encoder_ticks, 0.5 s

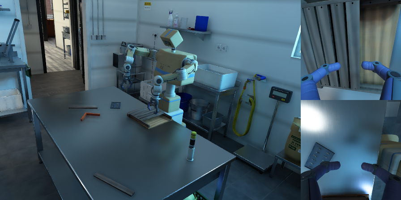R joints 105 19 -118 86 -67 14 -20, 442 -202 133, 1 1 -100, -100 4 -1, 44, tips 0 -30 130, 0 30 130. L joints 87 29 -103 62 -69 11 38, 483 281 75, 1 -16 -99, -6 98 -16, 44, tips 0 31 130, 0 -30 130. Torso joints 499. Base. Camera 1642 1632 894, -60 -71 -37, -78 62 7
3237,2260,709,3025,1288,2204,1817,44,0,-30,130,0,30,130,3042,2382,876,2756,1259,2177,2482,44,0,31,130,0,-30,130,499,0,0,2048

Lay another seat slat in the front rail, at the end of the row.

3244,2262,712,3030,1284,2206,1819,44,0,-31,130,0,30,130,3132,2304,786,2773,1202,2181,2566,44,0,31,130,0,-30,130,495,0,0,2048
